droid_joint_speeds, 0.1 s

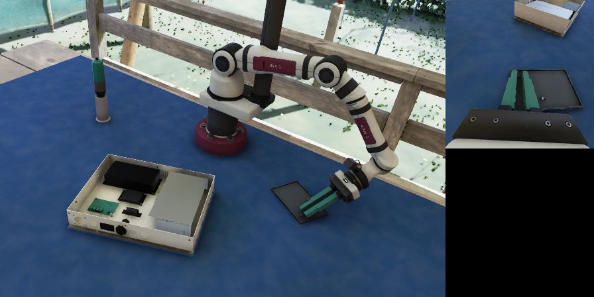R joints -91 73 67 -74 104 -62, 153 375 24, 68 -51 -53, -60 -80 0, 11. Camera 969 546 768, -71 -39 -58, -54 84 9

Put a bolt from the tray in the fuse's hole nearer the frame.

[0.01, 0.02, 0.02, 0.01, -0.05, 0.05, 0.86]
